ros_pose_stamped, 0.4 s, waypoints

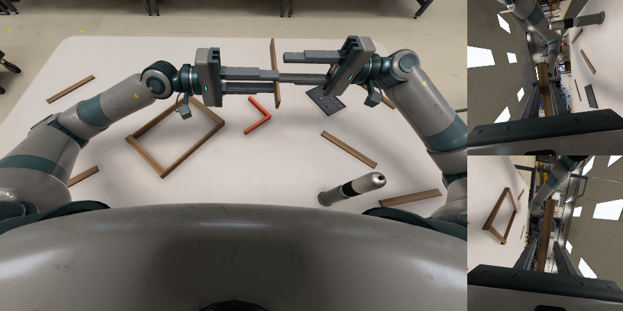R 482 -117 282, 0 100 0, 0 0 100, 44. L 438 -81 281, 0 -100 0, 0 0 -100, 24. Base. Camera 115 0 568, 42 1 -91, 2 -100 0
right_pose: {position: {x: 0.4821, y: -0.1167, z: 0.2822}, orientation: {x: 0.002, y: 0.706, z: 0.708, w: 0.000}}
right_gripper: {position: 0.0439}
left_pose: {position: {x: 0.4378, y: -0.0806, z: 0.2808}, orientation: {x: -0.001, y: -0.706, z: 0.708, w: 0.002}}
left_gripper: {position: 0.0237}
base: {forward: 0.0000, left: 0.0000, turn_left: 0.000}

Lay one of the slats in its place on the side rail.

right_pose: {position: {x: 0.4783, y: -0.0967, z: 0.2826}, orientation: {x: 0.005, y: 0.710, z: 0.704, w: 0.004}}
left_pose: {position: {x: 0.4378, y: -0.0805, z: 0.2808}, orientation: {x: -0.001, y: -0.706, z: 0.708, w: 0.002}}
left_gripper: {position: 0.0138}
